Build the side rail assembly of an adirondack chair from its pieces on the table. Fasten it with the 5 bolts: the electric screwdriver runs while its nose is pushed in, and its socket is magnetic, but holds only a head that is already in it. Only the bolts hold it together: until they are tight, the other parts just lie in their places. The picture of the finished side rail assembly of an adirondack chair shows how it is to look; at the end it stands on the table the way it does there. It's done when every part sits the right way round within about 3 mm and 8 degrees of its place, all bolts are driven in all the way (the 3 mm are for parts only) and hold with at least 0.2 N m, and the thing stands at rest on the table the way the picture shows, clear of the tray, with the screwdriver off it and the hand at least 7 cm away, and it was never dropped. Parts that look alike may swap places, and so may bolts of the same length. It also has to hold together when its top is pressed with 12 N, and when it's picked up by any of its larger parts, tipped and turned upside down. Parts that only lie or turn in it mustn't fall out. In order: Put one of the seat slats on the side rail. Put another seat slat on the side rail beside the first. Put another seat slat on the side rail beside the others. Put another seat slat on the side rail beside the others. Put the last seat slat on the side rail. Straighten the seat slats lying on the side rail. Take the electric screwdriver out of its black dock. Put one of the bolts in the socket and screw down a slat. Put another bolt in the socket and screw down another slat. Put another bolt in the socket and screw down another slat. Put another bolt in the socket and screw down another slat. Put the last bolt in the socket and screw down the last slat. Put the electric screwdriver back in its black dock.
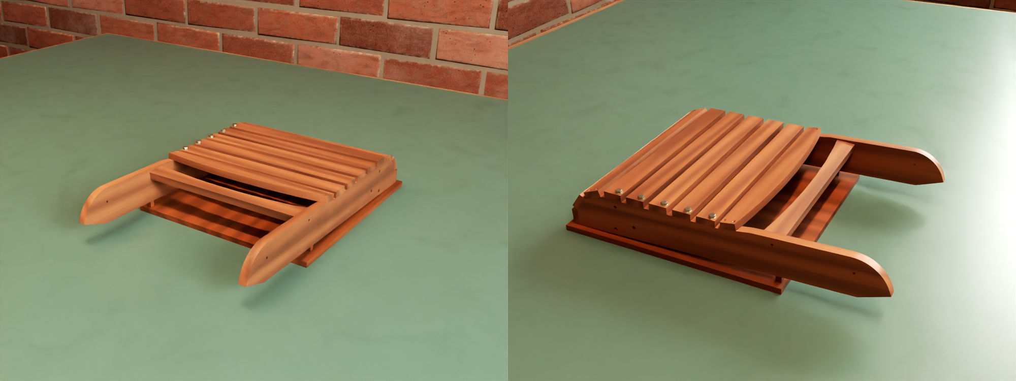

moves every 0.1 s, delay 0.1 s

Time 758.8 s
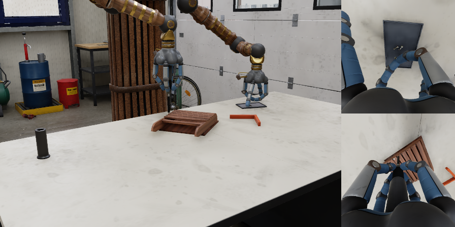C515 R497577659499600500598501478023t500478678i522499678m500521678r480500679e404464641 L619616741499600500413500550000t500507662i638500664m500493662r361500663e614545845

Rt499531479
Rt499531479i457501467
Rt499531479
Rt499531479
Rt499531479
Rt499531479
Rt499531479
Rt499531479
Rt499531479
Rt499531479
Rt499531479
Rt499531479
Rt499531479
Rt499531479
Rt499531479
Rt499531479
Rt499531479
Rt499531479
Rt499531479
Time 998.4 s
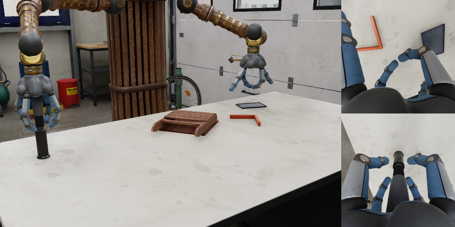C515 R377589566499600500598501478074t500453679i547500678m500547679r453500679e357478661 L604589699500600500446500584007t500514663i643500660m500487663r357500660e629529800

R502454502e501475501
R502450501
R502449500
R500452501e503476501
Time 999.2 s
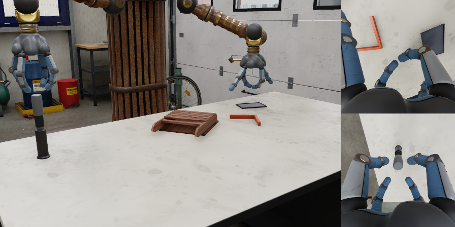C515 R378554567499600500598501478074t500453679i547500678m500547679r453500679e355458666 L604589700500600500446500584007t500514663i643500660m500487663r357500660e629529800

hold
hold
hold
hold
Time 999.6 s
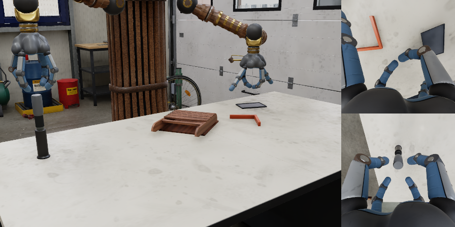C515 R378554566499600500598501478074t500453679i547500678m500547679r453500679e355458666 L604589700500600500446500584007t500514663i643500660m500487663r357500660e629529800

hold
hold
hold
hold
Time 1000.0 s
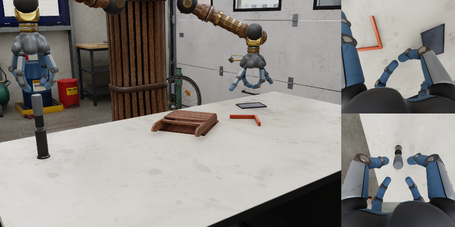C515 R378554566499600500598501478074t500453679i547500678m500547679r453500679e355458666 L604589700500600500446500584007t500514663i643500660m500487663r357500660e629529800

hold
hold
hold
hold
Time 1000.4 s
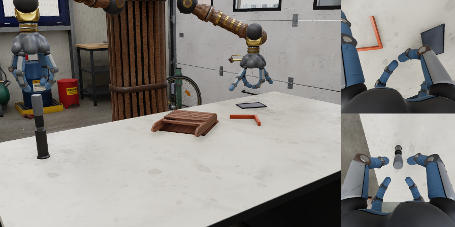C515 R378554566499600500598501478074t500453679i547500678m500547679r453500679e355458666 L604589700500600500446500584007t500514663i643500660m500487663r357500660e629529800

done
